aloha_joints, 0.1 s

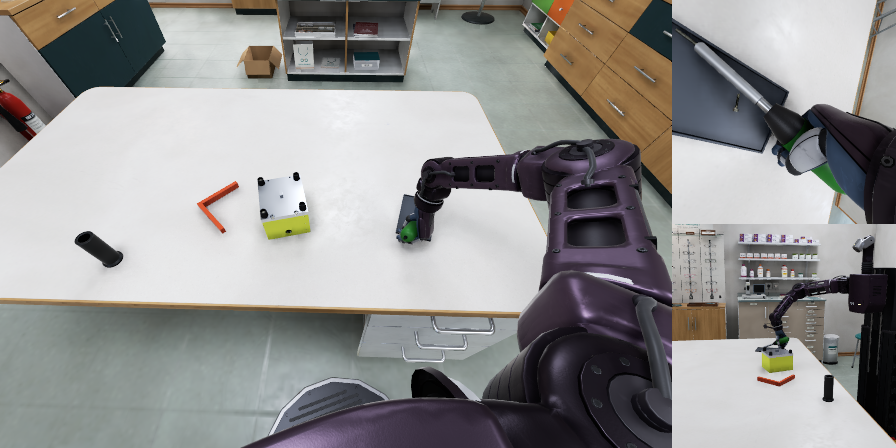R joints 80 56 -120 75 -67 60 -29, 455 -322 786, 33 53 -78, -75 -35 -56, 0, tips 12 38 99, 17 36 102, 5 27 99, -10 38 102, -25 42 91. Torso joints 680. Base. Head -18 54. Camera 121 -26 1391, 56 -18 -81, -31 -95 0
[1.399, 0.984, -2.096, 1.302, -1.172, 1.040, -0.507, 0.00, 0.012, 0.038, 0.099, 0.017, 0.036, 0.102, 0.005, 0.027, 0.099, -0.010, 0.038, 0.102, -0.025, 0.042, 0.091, 0.680, 0.000, 0.000, 0.000, -0.316, 0.941]

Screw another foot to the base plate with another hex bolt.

[1.397, 0.981, -2.093, 1.270, -1.174, 1.069, -0.577, 0.00, 0.019, 0.061, 0.086, 0.015, 0.009, 0.082, 0.005, 0.026, 0.097, -0.010, 0.039, 0.102, -0.026, 0.038, 0.090, 0.680, 0.000, 0.000, 0.000, -0.315, 0.941]
